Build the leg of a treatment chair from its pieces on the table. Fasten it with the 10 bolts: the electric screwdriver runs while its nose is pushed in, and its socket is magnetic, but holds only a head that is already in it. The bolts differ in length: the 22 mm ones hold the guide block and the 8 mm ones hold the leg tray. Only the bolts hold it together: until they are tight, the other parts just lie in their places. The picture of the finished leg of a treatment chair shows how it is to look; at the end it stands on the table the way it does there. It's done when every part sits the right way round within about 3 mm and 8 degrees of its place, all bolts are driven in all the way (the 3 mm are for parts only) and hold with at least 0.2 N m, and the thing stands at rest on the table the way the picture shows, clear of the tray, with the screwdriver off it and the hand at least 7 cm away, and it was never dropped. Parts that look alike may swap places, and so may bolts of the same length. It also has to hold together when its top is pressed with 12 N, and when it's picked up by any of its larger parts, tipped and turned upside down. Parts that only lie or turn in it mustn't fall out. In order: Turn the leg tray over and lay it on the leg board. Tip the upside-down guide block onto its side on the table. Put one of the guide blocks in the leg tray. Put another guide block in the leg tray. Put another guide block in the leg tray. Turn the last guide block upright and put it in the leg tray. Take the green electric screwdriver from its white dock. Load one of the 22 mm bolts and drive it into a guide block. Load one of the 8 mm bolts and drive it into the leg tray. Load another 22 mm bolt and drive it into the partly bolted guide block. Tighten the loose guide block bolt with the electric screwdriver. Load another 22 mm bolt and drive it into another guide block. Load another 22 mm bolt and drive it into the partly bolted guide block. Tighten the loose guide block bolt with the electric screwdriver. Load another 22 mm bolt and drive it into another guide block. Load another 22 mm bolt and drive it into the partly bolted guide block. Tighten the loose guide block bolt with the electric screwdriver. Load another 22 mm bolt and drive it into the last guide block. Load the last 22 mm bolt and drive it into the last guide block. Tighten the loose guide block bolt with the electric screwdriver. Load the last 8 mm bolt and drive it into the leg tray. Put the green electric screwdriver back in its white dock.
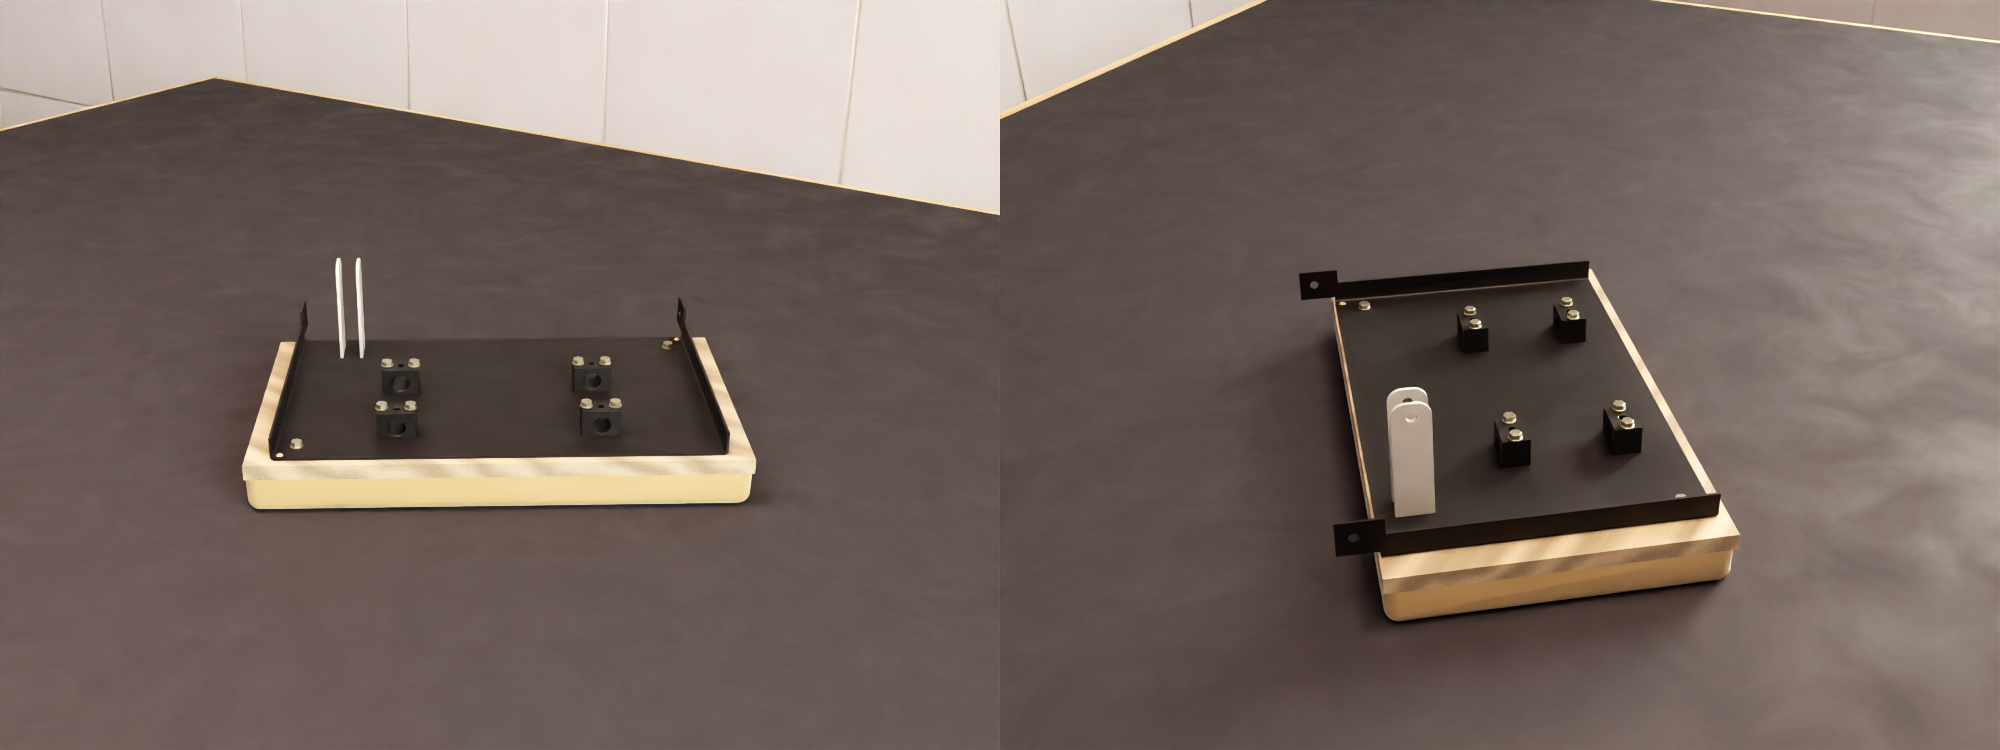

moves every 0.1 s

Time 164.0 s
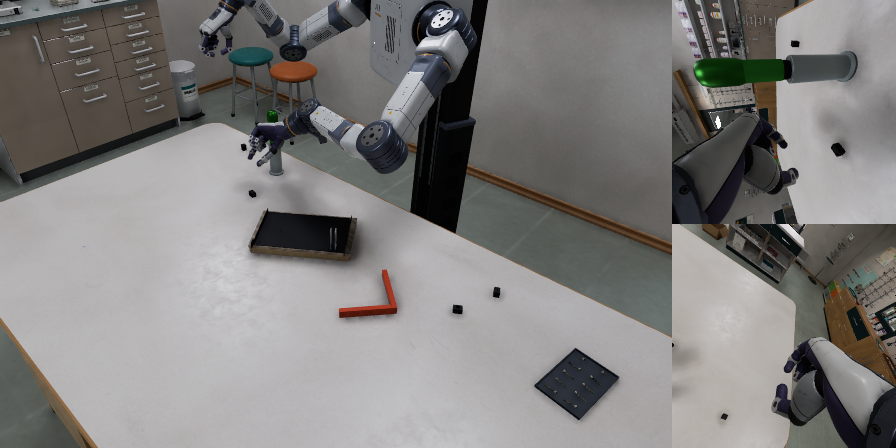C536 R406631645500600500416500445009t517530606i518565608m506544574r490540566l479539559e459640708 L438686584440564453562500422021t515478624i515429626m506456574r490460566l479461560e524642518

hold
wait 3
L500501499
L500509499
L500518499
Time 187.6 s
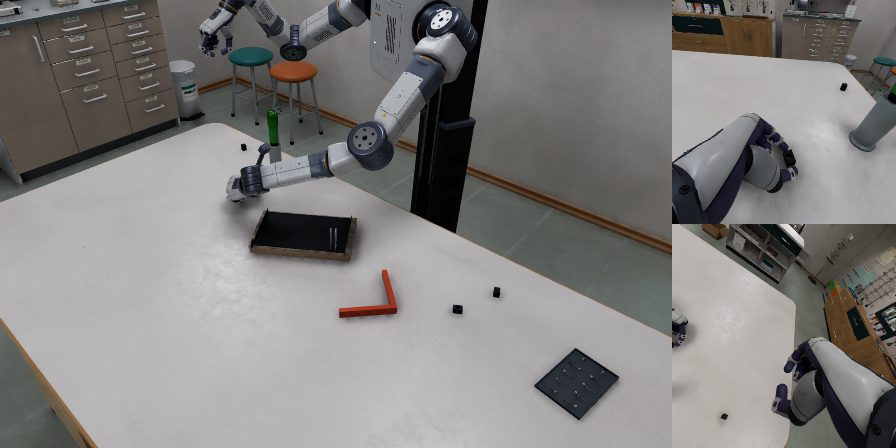C536 R406631645500600500416500445009t517530606i518565608m506544574r490540566l479539559e459640708 L432713578523578558593499463015t516475624i515434625m507455563r490457556l478458551e518648529

L500496499
L499491497i500499500m500501503r500501502l500501501
L498482494i500498500m500501507r500502504l501503503
L498473493i500498500m500502507l500501504
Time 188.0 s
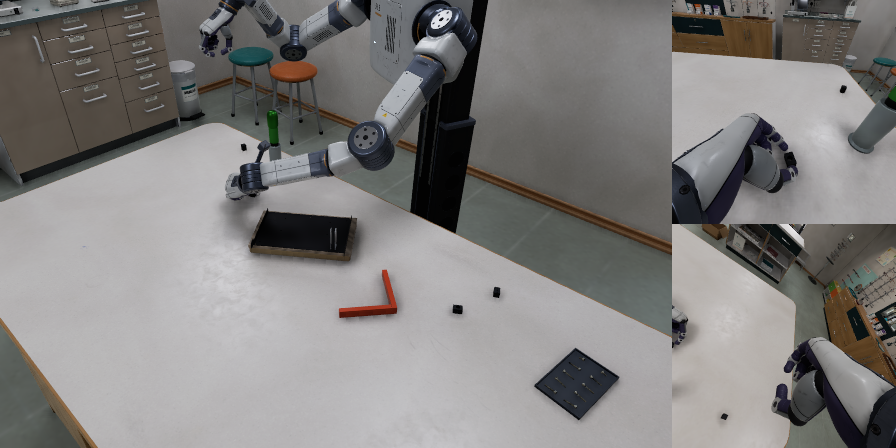C536 R406631645500600500416500445009t517530606i518565608m506544574r490540566l479539559e459640708 L432709577523578558593499463015t516475624i515433625m507456566r490458558l478459552e518646527

L498462492i500498500m499501507r500501506l500501503
L502459490500503501500m499500505l500499504
L513464483499510504500m500500502r500500504l501501504
L525476477498518507500t500503500i500498500m500499502l501501504e513488479
